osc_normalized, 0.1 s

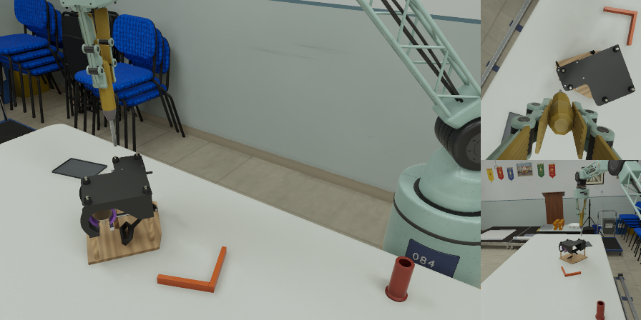R 486 -787 1152, 0 1 -100, 92 40 1, 31. Base. Camera 1096 10 1461, -73 -47 -49, -55 83 2

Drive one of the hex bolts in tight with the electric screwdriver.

[0.008, 0.009, -0.003, 0.000, 0.000, 0.000, 1.00, 0.000, 0.000, 0.000]
